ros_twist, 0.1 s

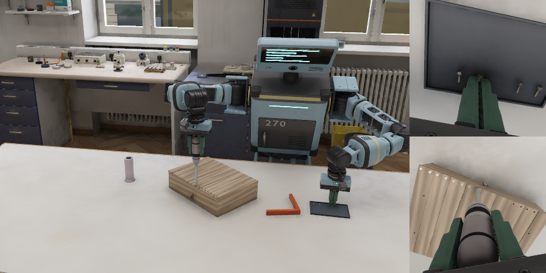R 570 -347 991, 0 0 -100, -9 -100 -1, 33. L 494 190 776, -7 0 -100, -6 -100 0, 2. Base. Camera 2054 -68 1643, -92 -15 -37, -17 99 1

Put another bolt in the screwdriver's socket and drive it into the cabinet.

right_twist: {linear: {x: 0.000, y: 0.000, z: 0.000}, angular: {x: 0.00, y: 0.00, z: 0.00}}
right_gripper: {position: 0.000}
left_twist: {linear: {x: 0.003, y: -0.004, z: 0.037}, angular: {x: -0.04, y: -0.01, z: -0.04}}
left_gripper: {position: 0.000}
cmd_vel: {linear: {x: 0.000, y: 0.000}, angular: {z: 0.00}}
